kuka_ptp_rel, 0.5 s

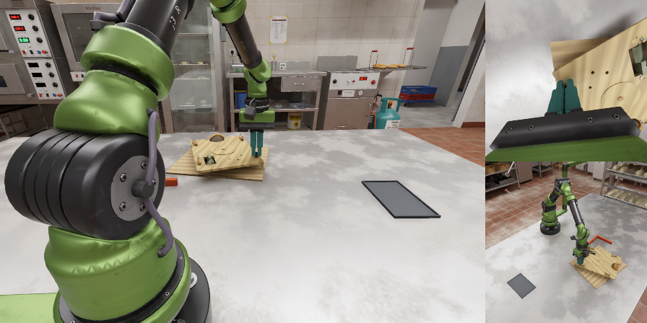R joints 19 38 -5 90 -13 61 -36, 440 -180 59, 0 0 -100, 10 100 0, 6. Camera -174 -122 314, 90 -2 -43, -3 -100 -1

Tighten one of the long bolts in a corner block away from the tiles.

PTP_REL {A1 -8.11, A2 1.05, A3 -10.54, A4 -0.45, A5 7.78, A6 1.43, A7 39.08}
GRIP(7.0)
